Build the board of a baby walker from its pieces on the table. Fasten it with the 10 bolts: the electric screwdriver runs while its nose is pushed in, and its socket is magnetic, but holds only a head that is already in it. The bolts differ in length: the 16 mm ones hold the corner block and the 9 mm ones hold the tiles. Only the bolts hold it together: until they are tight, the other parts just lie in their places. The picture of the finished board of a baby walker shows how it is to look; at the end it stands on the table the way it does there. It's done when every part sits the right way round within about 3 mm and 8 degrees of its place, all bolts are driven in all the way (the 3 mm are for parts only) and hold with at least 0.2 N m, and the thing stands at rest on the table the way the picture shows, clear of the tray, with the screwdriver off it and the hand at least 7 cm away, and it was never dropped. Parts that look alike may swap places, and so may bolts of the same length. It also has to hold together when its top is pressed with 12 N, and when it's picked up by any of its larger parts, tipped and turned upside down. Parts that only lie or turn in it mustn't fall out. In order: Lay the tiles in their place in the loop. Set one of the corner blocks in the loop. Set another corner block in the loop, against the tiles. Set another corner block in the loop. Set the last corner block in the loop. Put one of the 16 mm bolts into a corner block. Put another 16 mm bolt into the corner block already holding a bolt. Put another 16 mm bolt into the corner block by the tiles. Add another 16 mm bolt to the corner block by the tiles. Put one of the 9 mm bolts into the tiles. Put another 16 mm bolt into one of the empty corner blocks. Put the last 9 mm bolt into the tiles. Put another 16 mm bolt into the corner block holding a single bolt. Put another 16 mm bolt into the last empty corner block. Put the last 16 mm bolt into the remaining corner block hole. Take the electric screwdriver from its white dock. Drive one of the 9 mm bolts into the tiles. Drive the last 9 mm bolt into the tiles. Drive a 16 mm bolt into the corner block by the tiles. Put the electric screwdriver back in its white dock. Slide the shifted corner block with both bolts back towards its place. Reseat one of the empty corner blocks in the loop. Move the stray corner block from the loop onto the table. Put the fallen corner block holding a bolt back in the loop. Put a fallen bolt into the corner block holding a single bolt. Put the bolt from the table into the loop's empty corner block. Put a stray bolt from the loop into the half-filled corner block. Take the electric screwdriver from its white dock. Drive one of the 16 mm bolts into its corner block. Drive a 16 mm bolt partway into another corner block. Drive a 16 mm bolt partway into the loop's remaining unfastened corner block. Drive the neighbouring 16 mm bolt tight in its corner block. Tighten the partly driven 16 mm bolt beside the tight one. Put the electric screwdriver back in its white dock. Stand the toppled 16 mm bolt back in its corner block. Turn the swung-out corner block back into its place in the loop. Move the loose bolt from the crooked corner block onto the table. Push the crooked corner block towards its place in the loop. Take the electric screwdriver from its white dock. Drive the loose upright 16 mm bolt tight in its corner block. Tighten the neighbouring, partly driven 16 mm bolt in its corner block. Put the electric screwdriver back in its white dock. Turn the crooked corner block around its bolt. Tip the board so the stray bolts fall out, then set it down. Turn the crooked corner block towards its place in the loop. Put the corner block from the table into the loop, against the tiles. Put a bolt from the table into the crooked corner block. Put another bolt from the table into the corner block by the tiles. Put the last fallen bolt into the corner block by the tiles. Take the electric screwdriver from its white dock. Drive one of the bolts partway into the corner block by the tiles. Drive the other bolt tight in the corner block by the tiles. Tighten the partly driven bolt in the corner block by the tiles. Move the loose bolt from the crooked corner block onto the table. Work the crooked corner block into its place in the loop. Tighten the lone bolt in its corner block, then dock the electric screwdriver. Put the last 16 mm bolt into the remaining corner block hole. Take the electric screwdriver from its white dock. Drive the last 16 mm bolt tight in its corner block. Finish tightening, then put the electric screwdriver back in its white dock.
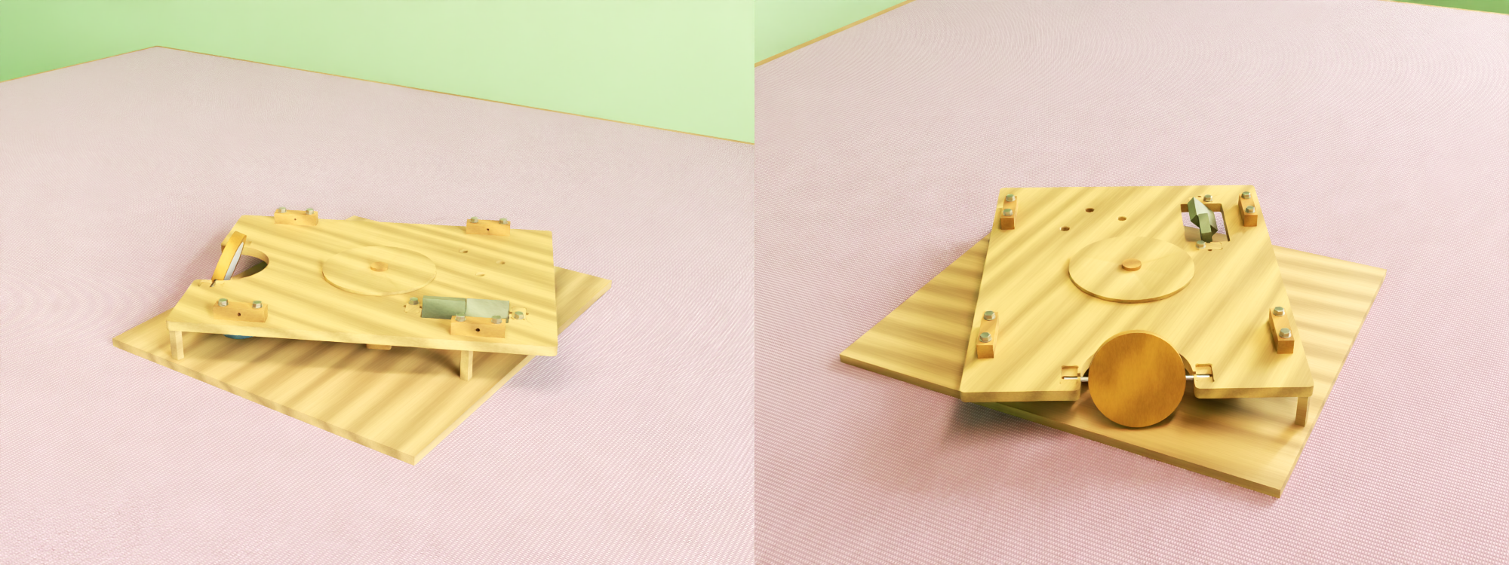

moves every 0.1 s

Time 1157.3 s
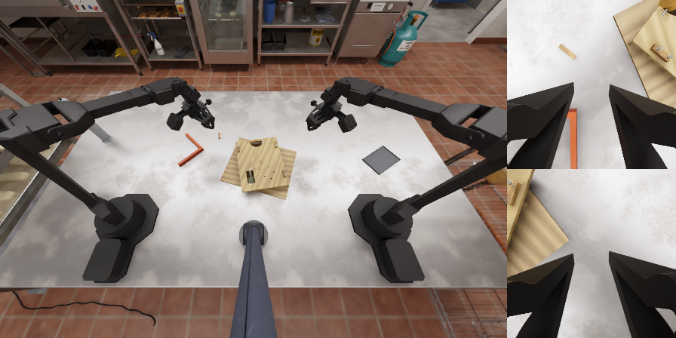C560 R557635370487598517574498567030 L452635373522596517571497430030 E500560

L456486491499489505500
L468488493500492503500
L480489495
hold
